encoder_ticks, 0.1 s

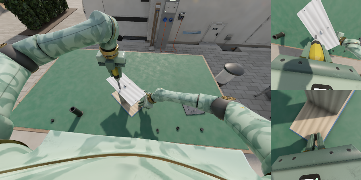R joints 55 22 -98 75 95 -38 -36, 407 -2 21, 0 57 -82, 100 1 0, 10. L joints 83 35 -75 111 129 -126 120, 419 133 336, 1 0 -100, 1 -100 0, 33. Torso joints 412. Base. Head 5 57. Camera 113 7 676, 54 5 -84, 9 -100 0
2678,2299,937,2904,3133,1617,1633,10,2995,2449,1198,3316,3518,611,3412,33,412,0,0,2048,2109,2694

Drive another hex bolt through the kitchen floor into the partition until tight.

2678,2299,936,2902,3133,1616,1633,10,2996,2450,1197,3318,3519,612,3413,0,412,0,0,2048,2110,2694
